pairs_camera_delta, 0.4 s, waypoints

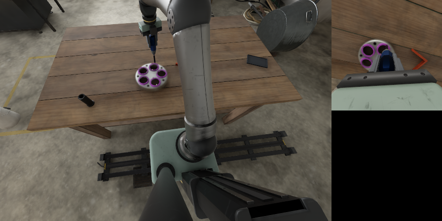R -79 -400 665, 0 40 92, 89 -42 18, 33. Base. Camera 631, 0 -40 -91

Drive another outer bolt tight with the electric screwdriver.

position x=+0 y=+2 z=+3 rotation rx=-0.4 ry=+0.1 rz=-0.1 grip=-10 | base forward=+0 left=+0 turn_left=+0.0
